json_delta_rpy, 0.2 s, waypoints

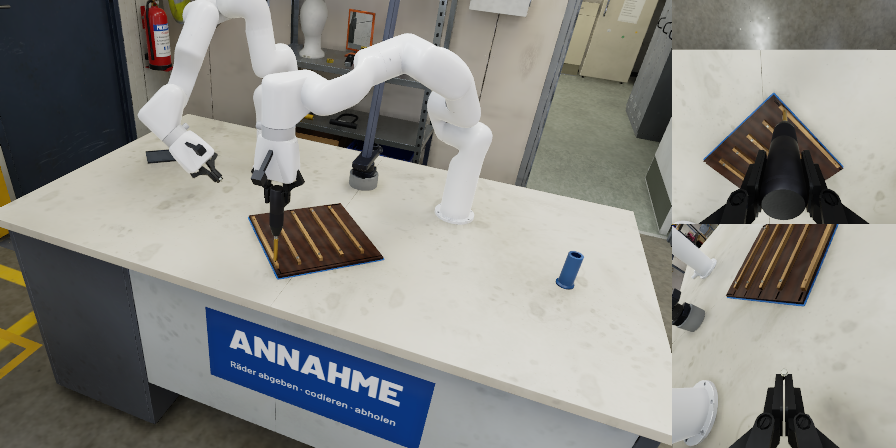R 324 -388 82, -12 73 -67, 82 -31 -48, 2. L 564 -56 216, 2 1 -100, 0 -100 -1, 35. Camera 1533 415 805, -81 -26 -52, -35 93 7

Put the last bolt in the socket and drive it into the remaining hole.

{"right": {"position": {"x": 51.1, "y": 86.9, "z": 1.9}, "rotation": {"roll": 9.9, "pitch": -18.9, "yaw": 7.0}, "grip": 0.00}, "left": {"position": {"x": -0.8, "y": 0.4, "z": -4.1}, "rotation": {"roll": 0.2, "pitch": 0.3, "yaw": 0.0}, "grip": 0.00}}
